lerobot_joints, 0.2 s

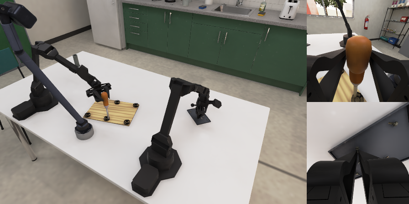R joints -7 21 102 0 58 60, 467 -520 777, -2 0 -100, 92 38 -2, 2. L joints 62 18 112 112 56 46, 156 -52 938, -39 -91 -13, -92 40 0, 37. Camera -491 -757 1633, 68 40 -62, 52 -86 0
{"right_j1.pos": -7.1, "right_j2.pos": 21.2, "right_j3.pos": 102.4, "right_j4.pos": 0.1, "right_j5.pos": 57.6, "right_j6.pos": 60.4, "right_grip.pos": 3, "left_j1.pos": 62.4, "left_j2.pos": 17.8, "left_j3.pos": 111.9, "left_j4.pos": 111.5, "left_j5.pos": 55.9, "left_j6.pos": 46.0, "left_grip.pos": 55}

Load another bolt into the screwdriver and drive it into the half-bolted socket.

{"right_j1.pos": -7.0, "right_j2.pos": 19.4, "right_j3.pos": 101.7, "right_j4.pos": 0.3, "right_j5.pos": 59.6, "right_j6.pos": 60.5, "right_grip.pos": 0, "left_j1.pos": 62.4, "left_j2.pos": 17.8, "left_j3.pos": 112.0, "left_j4.pos": 111.8, "left_j5.pos": 55.9, "left_j6.pos": 45.8, "left_grip.pos": 49}
